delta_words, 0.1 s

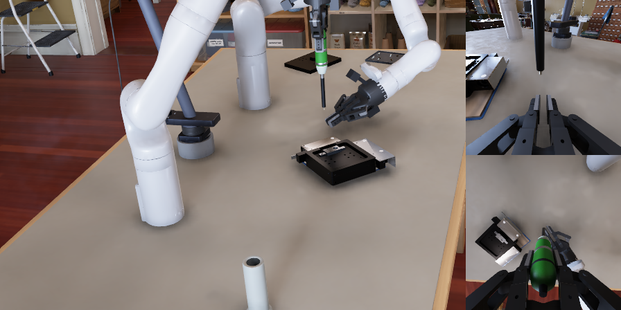R 160 583 1788, -1 100 0, 28 0 96, 31. L 188 814 1803, -87 38 -31, -33 0 94, 10. Camera 851, -5 44 90, 99 12 0

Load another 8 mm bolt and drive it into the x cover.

R right 8 up 10 near 23 cw 8 close 31 L right 20 up 16 away 15 tipaway 2 tipright 2
